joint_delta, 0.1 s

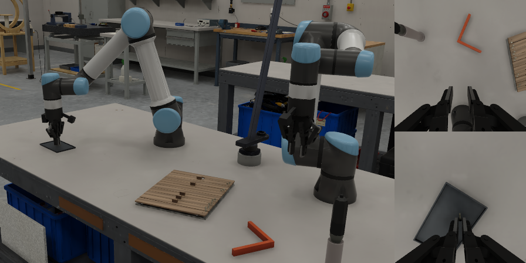R joints -50 18 118 133 89 -170, 479 -712 41, -3 4 -100, 87 50 0, 6. L joints -25 -25 120 96 90 -25, 399 432 271, 1 1 -100, 0 -100 -1, 28. Camera 1555 1042 698, -72 -62 -29, -66 75 3

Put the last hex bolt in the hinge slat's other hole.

R515471495447495544499 L500500500500499499500
